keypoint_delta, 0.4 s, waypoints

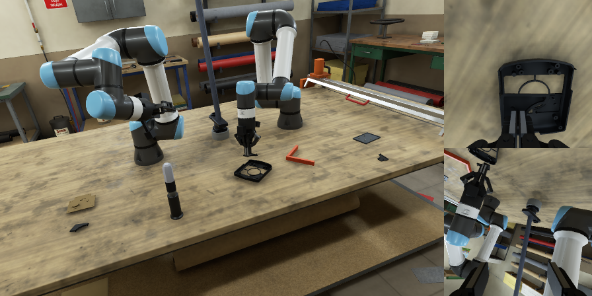R -239 324 971, 40 40 82, -90 33 28, 66. L 61 586 1134, -3 99 -15, 81 -7 -59, 1. Camera 684, -4 45 89, 100 9 0

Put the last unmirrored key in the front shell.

R423498475487556481481549465 L494537488506502517513501512
